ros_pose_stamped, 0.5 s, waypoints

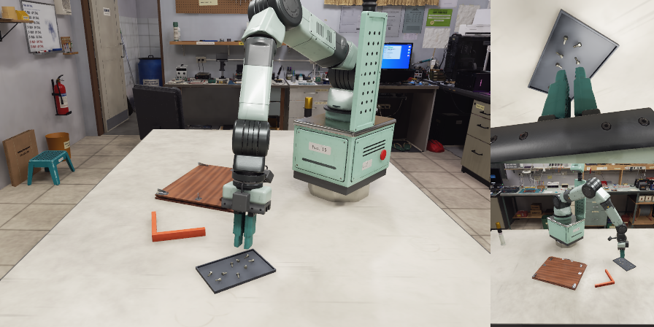R -91 520 64, -7 16 -98, -90 -43 -1, 12. Camera -596 1012 487, 67 -66 -33, -70 -72 1
pose: {position: {x: -0.0911, y: 0.5198, z: 0.0644}, orientation: {x: -0.843, y: 0.530, z: 0.074, w: 0.050}}
gripper: {position: 0.0116}

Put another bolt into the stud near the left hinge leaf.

pose: {position: {x: -0.1123, y: 0.5552, z: 0.0593}, orientation: {x: -0.944, y: 0.266, z: 0.187, w: 0.053}}
